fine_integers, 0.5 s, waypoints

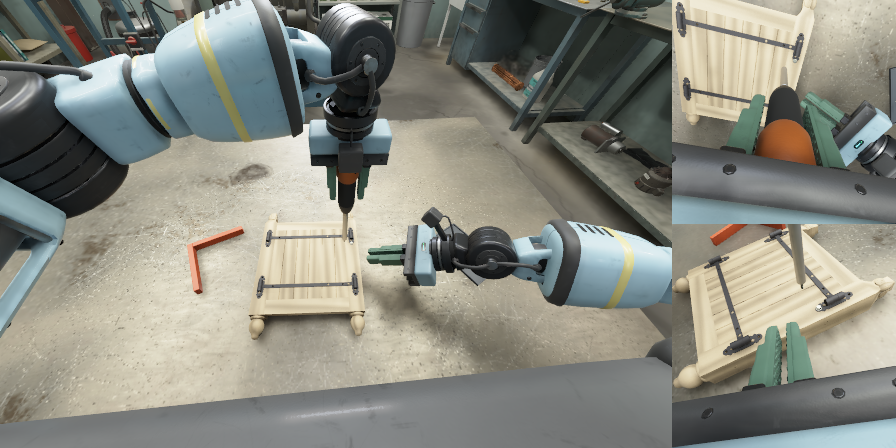R 453 -110 828, 31 83 -47, 94 -34 1, 7. L 503 -52 974, 0 0 -100, -6 -100 0, 37. Base. Head -5 52. Camera 200 -7 1271, 61 -5 -79, -9 -100 0
45336,-10970,82792,-18658,-13127,-11354,716,50340,-5199,97414,31393,-979,-21,3746,0,0,0,-869,9061

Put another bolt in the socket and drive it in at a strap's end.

46199,-16698,83785,-18394,-18592,-11729,858,53071,-4711,96711,31389,-978,29,0,13,-23,1,-870,9062
